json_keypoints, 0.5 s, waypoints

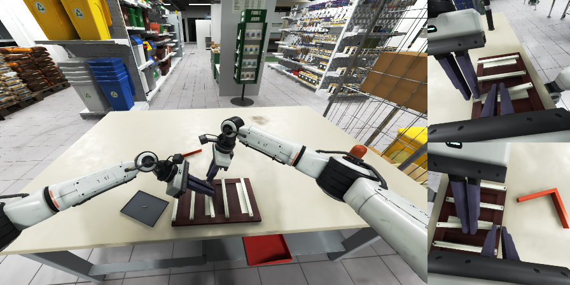R 549 -15 38, 0 31 -95, 100 0 0, 14. L 477 -14 43, -1 -75 -66, -100 1 0, 8. Base. Head -4 38. Camera 155 -6 530, 79 -5 -61, -7 -100 0
{"right": {"points": [548.5, -52.3, 151.9, 531.7, -15.3, 37.7, 566.0, -15.4, 37.8]}, "left": {"points": [477.8, 76.7, 121.5, 462.6, -13.4, 42.5, 490.5, -13.8, 42.5]}, "base": [0.0, 0.0, 0.000], "head": [-0.068, 0.662]}

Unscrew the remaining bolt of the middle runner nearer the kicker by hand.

{"right": {"points": [549.4, -52.0, 147.8, 532.5, -14.9, 33.6, 566.7, -15.0, 33.7]}, "left": {"points": [477.3, 77.6, 113.8, 461.2, -11.5, 33.7, 490.2, -11.9, 33.6]}, "base": [0.0, -0.1, 0.000]}
